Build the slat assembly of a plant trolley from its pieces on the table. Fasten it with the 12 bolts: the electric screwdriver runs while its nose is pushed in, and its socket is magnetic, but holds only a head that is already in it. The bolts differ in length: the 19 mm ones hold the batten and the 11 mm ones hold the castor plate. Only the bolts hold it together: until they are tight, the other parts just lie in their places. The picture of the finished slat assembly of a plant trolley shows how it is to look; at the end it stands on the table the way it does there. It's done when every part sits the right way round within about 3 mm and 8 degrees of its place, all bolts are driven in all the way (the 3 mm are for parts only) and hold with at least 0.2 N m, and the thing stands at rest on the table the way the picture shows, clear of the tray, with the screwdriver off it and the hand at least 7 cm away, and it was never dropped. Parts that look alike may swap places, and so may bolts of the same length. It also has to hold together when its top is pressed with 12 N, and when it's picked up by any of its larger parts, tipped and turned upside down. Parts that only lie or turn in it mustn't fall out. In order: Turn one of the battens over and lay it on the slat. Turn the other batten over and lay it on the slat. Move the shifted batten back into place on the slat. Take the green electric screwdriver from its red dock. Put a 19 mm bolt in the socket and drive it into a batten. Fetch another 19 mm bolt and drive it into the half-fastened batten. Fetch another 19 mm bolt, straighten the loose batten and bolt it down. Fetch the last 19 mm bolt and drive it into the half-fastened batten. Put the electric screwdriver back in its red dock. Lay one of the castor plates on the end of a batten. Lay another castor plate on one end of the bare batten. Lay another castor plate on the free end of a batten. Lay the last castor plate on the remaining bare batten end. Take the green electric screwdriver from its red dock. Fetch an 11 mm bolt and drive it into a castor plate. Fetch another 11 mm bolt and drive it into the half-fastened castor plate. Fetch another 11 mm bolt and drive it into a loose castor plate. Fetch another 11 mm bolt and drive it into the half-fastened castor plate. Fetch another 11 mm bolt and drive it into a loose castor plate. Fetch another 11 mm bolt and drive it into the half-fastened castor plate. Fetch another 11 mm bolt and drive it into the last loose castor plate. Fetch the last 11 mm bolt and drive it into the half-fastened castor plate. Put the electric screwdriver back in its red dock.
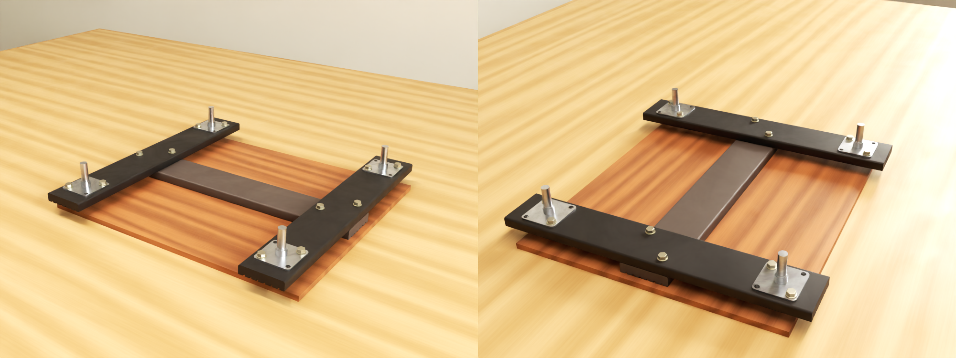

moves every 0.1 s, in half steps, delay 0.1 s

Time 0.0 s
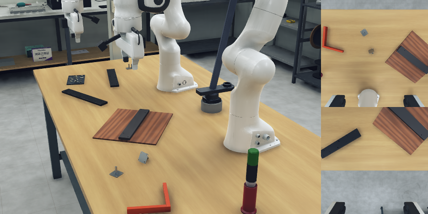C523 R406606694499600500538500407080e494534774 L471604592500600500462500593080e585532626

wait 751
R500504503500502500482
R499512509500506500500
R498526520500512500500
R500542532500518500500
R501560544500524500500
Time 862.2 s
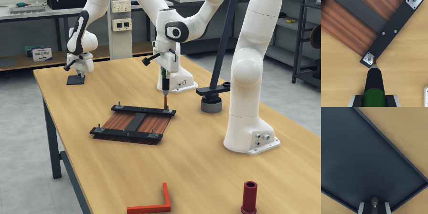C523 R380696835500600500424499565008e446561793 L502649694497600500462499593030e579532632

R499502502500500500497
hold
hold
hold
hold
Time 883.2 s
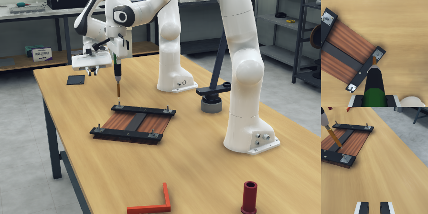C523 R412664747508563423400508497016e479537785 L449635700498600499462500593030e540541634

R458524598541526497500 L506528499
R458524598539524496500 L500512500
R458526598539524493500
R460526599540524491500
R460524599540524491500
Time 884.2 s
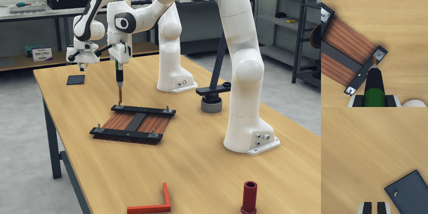C523 R390676800498599484412506548008e470542788 L450641700498600499462500593030e539542635

R474540565527518497500
R485552538517510500500
R494560515
R500552500
R501538498
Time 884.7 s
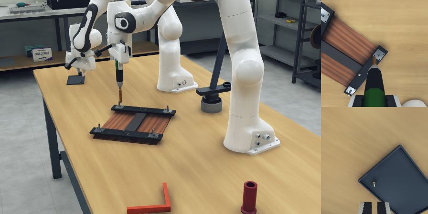C523 R386688812500600500418500558008e457550787 L450641700498600499462500593030e539542635

R500518497
hold
hold
hold
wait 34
L502506501
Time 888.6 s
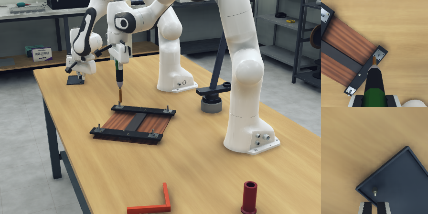C523 R386691812499600500418499557008e454553787 L450641700498600499462500593030e539542635

L503518502
L503524502499500502500
L502514501
hold
hold
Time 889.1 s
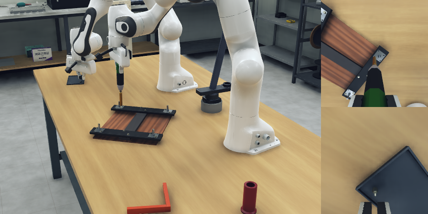C523 R386691812499600500418499557008e454553787 L451645700497600499462500593030e537543635

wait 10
L500500500
L500504500
L500510500
L500512500
L500514500
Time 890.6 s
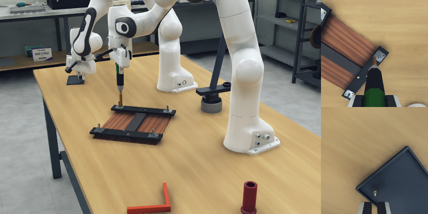C523 R386691812499600500418499557008e454553787 L451646700497600499462500593030e537543635

L502512501
L502514501
L500514500
hold
L501510498
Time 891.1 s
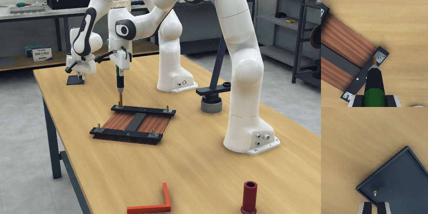C523 R386691812499600500418499557008e454553787 L451648701497600498462501593030e536544636

L501512498
hold
hold
hold
hold
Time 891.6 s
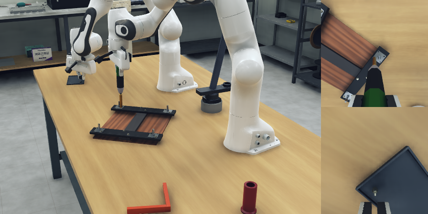C523 R386691812499600500418499557008e454553787 L451648701497600498462500593030e535544636

hold
L503512500
hold
L501514498
hold
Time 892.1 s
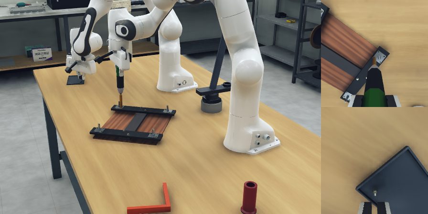C523 R386691812499600500418499557008e454553787 L451649701497600498462500593030e536544636

L501512498
hold
L503514500
hold
hold
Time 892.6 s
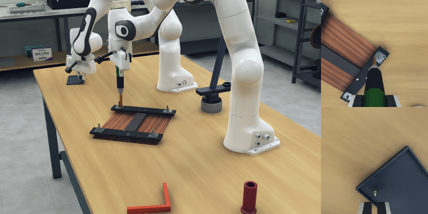C523 R386691812499600500418499557008e454553787 L451649701497600498462500593030e535544636

L501512498
hold
hold
L501512498
hold
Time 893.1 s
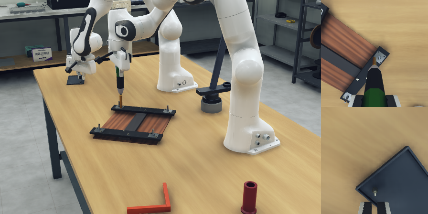C523 R386691812499600500418499557008e454553787 L451649701497600498462500593030e535544636

hold
hold
L503512500
hold
hold
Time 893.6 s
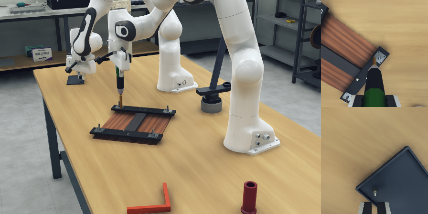C523 R386691812499600500418499557008e454553787 L451649701497600498462500593030e535544636

hold
hold
hold
hold
hold
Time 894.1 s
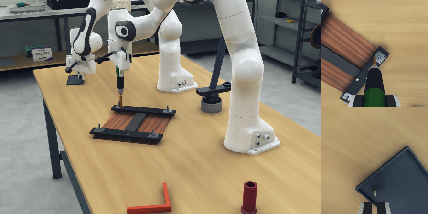C523 R386691812499600500418499557008e454553787 L451649701497600498462500593030e535544636

hold
hold
hold
hold
hold
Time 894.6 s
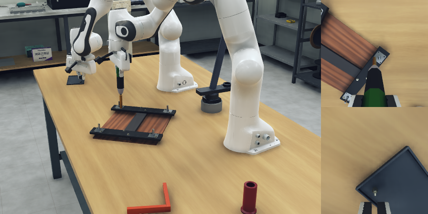C523 R386691812499600500418499557008e454553787 L451649701497600498462500593030e535544636

hold
hold
hold
hold
R500504500
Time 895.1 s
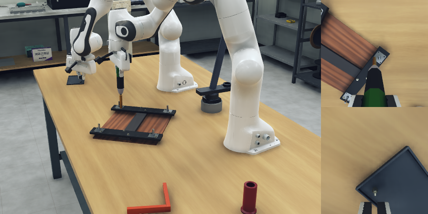C523 R386691812499600500418499557008e454553787 L451649701497600498462500593030e535544636

R500510500
R499514502 L501512498
R499510502500498500500
hold
hold
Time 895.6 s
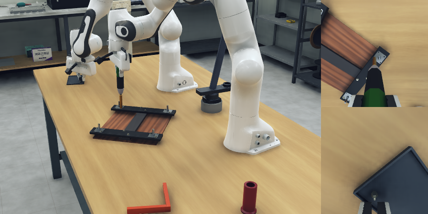C523 R386693812499600500418499557008e453554787 L451649701497600498462500593030e535544636

hold
hold
hold
hold
hold
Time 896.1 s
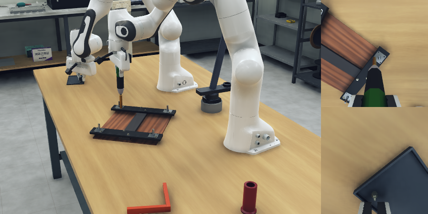C523 R386693812499600500418499557008e452554787 L451649701497600498462500593030e535544636

R500502500
hold
R500504500
hold
hold
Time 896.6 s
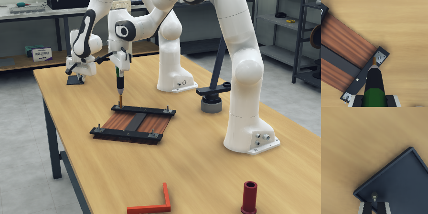C523 R386694812499600500418499557008e452554787 L451649701497600498462500593030e535544636

R500502500
hold
hold
R498500499
R498500496
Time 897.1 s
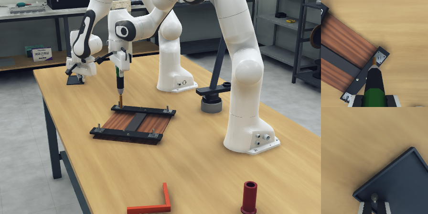C523 R386694812499600500418499557008e452555787 L451649701497600498462500593030e535544636

R496500495
R496500495
R496500495
R496500492
R495500494
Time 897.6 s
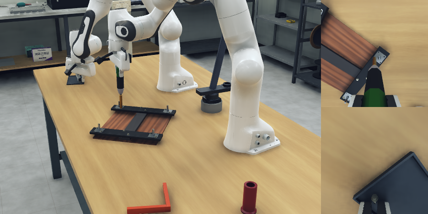C523 R385694811499600500418499557008e452555787 L451649701497600498462500593030e535544636

R496500495
R496500495
R495500494
R496500495
R498502499
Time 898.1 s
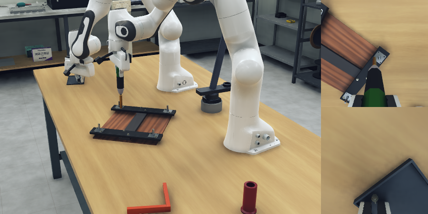C523 R384694809499600500418499557008e451555786 L451649701497600498462500593030e535544636

R500504500
hold
R500504500
hold
R502506501
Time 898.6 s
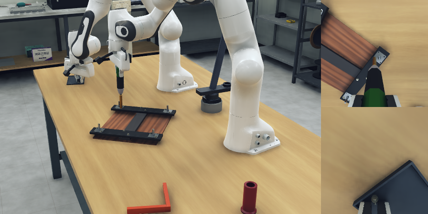C523 R383695809499600500418499557008e451556786 L451649701497600498462500593030e535544636

hold
hold
R500506500
hold
hold
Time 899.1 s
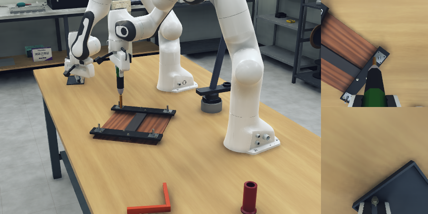C523 R383696809499600500418499557008e451556786 L451649701497600498462500593030e535544636

hold
R500500500500500500497
hold
hold
R500502500500500500497
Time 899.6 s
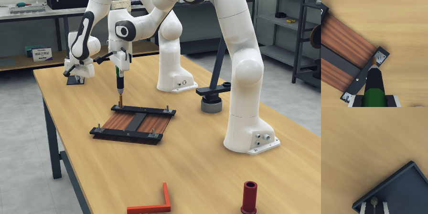C523 R383696809499600500418499557003e451556786 L451649701497600498462500593030e535544636

hold
hold
hold
hold
hold
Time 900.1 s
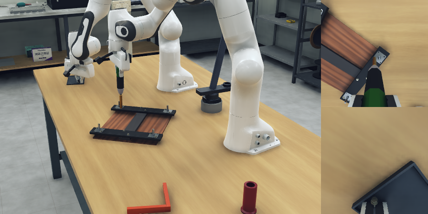C523 R383696809499600500418499557002e450556786 L451649701497600498462500593030e535544636

hold
hold
hold
hold
hold
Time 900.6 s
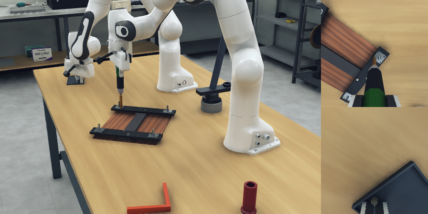C523 R383696809499600500418499557002e450556786 L451649701497600498462500593030e535544636

hold
hold
hold
hold
hold
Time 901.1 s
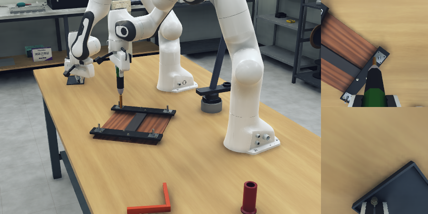C523 R383696809499600500418499557002e450556786 L451649701497600498462500593030e535544636

hold
hold
hold
hold
hold
